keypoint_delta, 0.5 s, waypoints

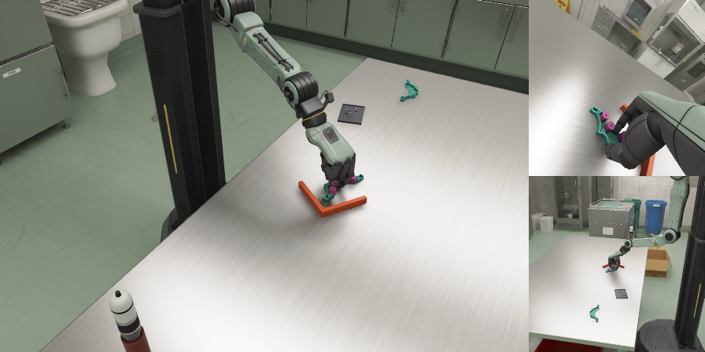R 181 760 932, 1 100 1, 64 0 -77, 12, tips 20 35 148, 20 78 149, 8 54 75, -13 51 67. Base. Camera 1542, -1 63 78, 100 1 0

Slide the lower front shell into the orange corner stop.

R491499478508501490494500511t500509498i501493498m500499500r500500500 B500500500
